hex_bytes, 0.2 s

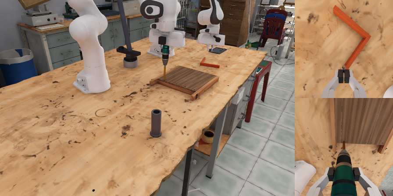R 99 357 1121, -1 100 -1, 81 0 -59, 35. L 450 477 1521, -10 94 -33, -97 -17 -17, 2. Camera 560, 0 50 87, 100 0 0

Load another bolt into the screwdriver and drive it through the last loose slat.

8007FF800800800800FF09C194E8C076586C943F6D
